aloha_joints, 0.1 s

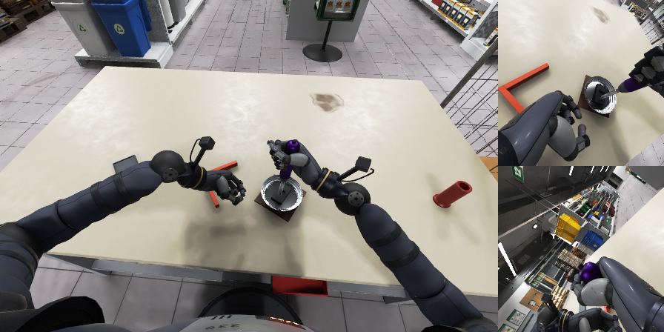R joints 7 33 -30 119 97 -19 34, 451 -10 985, -8 99 13, 100 8 1, 0, tips 34 60 105, 20 36 72, 5 35 71, -9 32 64, -22 31 61. L joints 32 46 -53 117 70 -57 74, 400 37 839, -44 -73 -51, -84 13 53, 4, tips 18 -34 106, 18 -61 107, 7 -44 74, -10 -40 66, -22 -40 60. Torso joints 655. Base. Camera 125 5 1359, 60 4 -80, 7 -100 0
[0.562, 0.805, -0.924, 2.051, 1.224, -1.000, 1.297, 0.04, 0.018, -0.034, 0.106, 0.018, -0.061, 0.107, 0.007, -0.044, 0.074, -0.010, -0.040, 0.066, -0.022, -0.040, 0.060, 0.130, 0.578, -0.516, 2.075, 1.688, -0.329, 0.597, 0.00, 0.034, 0.060, 0.105, 0.020, 0.036, 0.072, 0.005, 0.035, 0.071, -0.009, 0.032, 0.064, -0.022, 0.031, 0.061, 0.655, 0.000, 0.000, 0.000]

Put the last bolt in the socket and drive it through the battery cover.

[0.561, 0.805, -0.924, 2.051, 1.223, -0.999, 1.297, 0.04, 0.018, -0.034, 0.106, 0.018, -0.060, 0.107, 0.007, -0.044, 0.074, -0.010, -0.040, 0.066, -0.021, -0.040, 0.060, 0.144, 0.586, -0.516, 2.063, 1.693, -0.331, 0.643, 0.00, 0.034, 0.074, 0.096, 0.021, 0.044, 0.051, 0.006, 0.044, 0.052, -0.009, 0.041, 0.053, -0.023, 0.040, 0.050, 0.656, 0.000, 0.000, 0.000]
